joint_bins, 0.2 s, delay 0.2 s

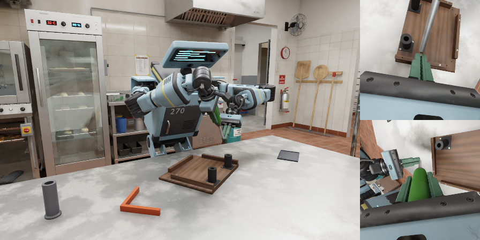R joints 112 26 -61 72 114 -99 18, 551 -90 254, -32 56 -77, 45 -62 -64, 33. L joints 118 37 -95 119 66 -48 -149, 491 10 133, 32 -57 -76, -87 -50 1, 2. Torso joints 363. Base. Camera 1323 -665 421, -87 45 -19, 46 89 -1

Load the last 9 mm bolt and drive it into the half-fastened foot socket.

128 128 128 128 128 128 128 55 129 127 128 127 129 128 128 9 128 128 128 128
